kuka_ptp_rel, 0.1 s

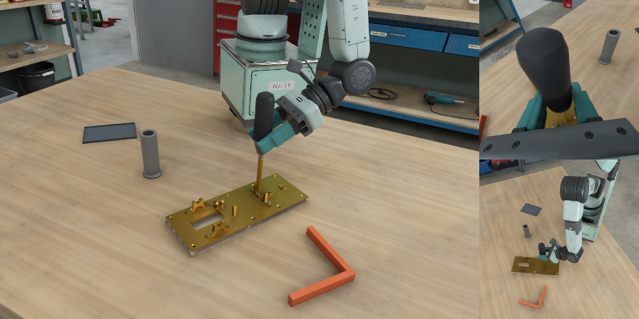R joints -84 50 13 118 -84 68 -14, 153 380 162, 85 2 -53, 4 -100 1, 41. Camera 401 960 506, -28 -80 -53, -95 31 4

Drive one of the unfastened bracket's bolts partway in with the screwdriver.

PTP_REL {A1 0.24, A2 -1.02, A3 0.35, A4 -0.45, A5 1.31, A6 0.37, A7 -1.60}
GRIP(1.4)
